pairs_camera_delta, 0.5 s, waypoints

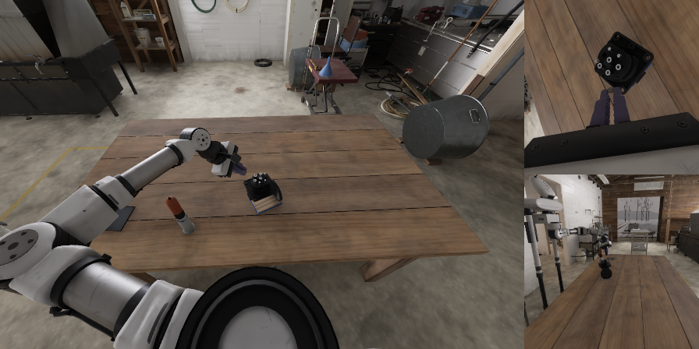R -73 -14 696, 50 37 78, -20 93 -32, 8. Base. Camera 1472, 0 -67 -75

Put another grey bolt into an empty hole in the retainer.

position x=+22 y=+16 z=+7 rotation rx=+0.7 ry=+6.7 rz=+0.7 grip=-8
